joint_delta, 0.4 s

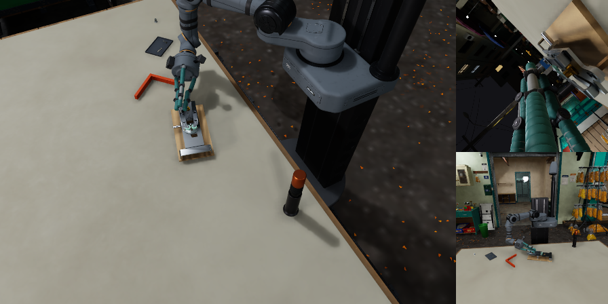R joints 43 14 81 95 33 98 -116, 510 -142 86, 49 85 -18, -9 -16 -98, 18. Torso joints 740. Base. Camera 744 729 1025, -25 -53 -81, -89 45 -2

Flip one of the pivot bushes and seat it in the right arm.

R500501507495503494501496
